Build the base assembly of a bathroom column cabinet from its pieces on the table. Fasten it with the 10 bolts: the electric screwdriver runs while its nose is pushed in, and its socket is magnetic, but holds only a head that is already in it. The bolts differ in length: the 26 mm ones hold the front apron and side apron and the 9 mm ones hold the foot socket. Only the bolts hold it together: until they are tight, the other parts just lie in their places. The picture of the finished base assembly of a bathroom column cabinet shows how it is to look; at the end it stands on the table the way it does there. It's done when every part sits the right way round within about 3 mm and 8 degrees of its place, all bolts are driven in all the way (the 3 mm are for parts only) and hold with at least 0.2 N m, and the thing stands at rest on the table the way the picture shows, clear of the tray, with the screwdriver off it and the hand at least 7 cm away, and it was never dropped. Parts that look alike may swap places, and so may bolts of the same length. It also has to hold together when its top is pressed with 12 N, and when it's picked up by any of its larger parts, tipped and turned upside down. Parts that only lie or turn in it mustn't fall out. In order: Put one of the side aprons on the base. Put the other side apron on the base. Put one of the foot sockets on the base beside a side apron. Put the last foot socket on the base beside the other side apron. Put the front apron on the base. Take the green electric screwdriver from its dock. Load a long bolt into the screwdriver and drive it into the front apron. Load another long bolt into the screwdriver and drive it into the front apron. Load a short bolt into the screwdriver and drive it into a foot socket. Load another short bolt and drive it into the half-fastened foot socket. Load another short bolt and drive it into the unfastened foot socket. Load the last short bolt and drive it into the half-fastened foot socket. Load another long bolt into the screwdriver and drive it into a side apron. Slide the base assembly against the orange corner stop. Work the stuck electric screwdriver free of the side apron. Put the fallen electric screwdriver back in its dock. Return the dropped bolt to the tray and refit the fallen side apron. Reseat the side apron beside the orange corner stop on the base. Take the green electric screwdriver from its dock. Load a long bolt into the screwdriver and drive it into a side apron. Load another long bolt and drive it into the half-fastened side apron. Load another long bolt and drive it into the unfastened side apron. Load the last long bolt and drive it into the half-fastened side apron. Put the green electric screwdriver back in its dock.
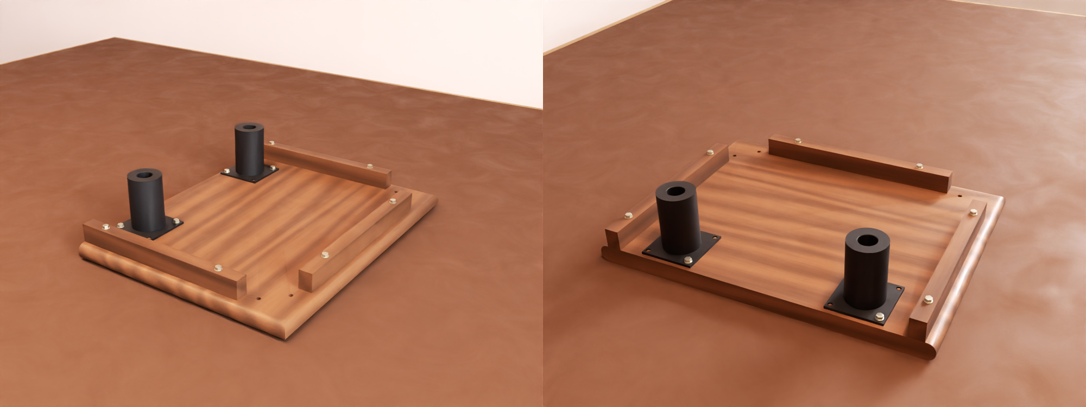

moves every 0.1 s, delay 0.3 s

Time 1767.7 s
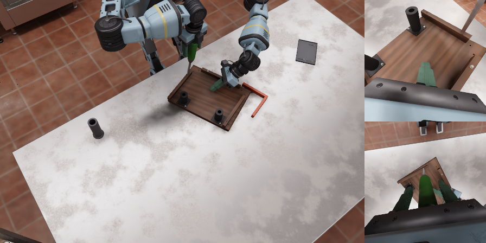C561 R513751472499600500575500566066e442698444 L537794453431569479495525597000e587739538

hold
hold
R501501499500500500470
R500501500
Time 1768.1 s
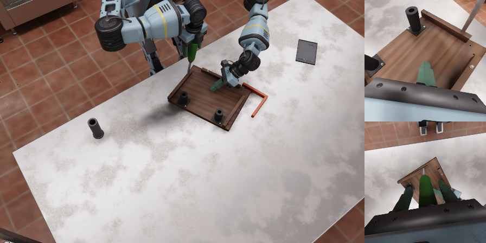C561 R513751472499600500575500566066e442698444 L537794453431569479495525597000e587739538

R500501501
R501500501501500500500
R501500500501499500500
R501501499500493500500
